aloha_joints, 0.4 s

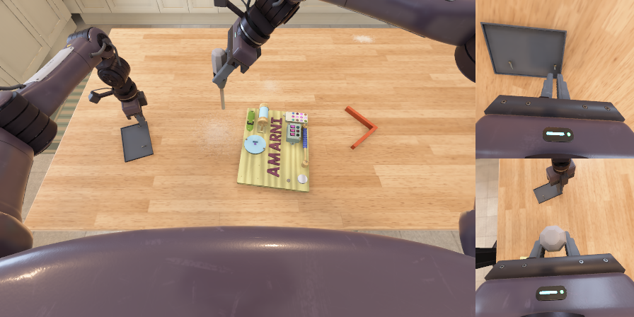R joints 99 24 -96 80 -56 27 66, 565 50 270, 0 60 -80, 100 0 0, 34. L joints 69 31 -72 38 -81 -18 23, 601 345 34, -2 4 -100, 94 33 0, 8. Torso joints 718. Base. Head 0 62. Camera 122 2 649, 46 0 -89, 0 -100 0
[1.209, 0.548, -1.251, 0.669, -1.412, -0.321, 0.393, 0.07, 1.731, 0.417, -1.673, 1.391, -0.970, 0.468, 1.153, 0.31, 0.718, 0.000, 0.000, 0.000, -0.001, 1.082]

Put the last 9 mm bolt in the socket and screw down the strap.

[1.238, 0.420, -1.348, 0.541, -1.442, -0.433, 0.435, 0.08, 1.732, 0.418, -1.672, 1.392, -0.970, 0.469, 1.153, 0.00, 0.718, 0.000, 0.000, 0.000, 0.000, 1.080]
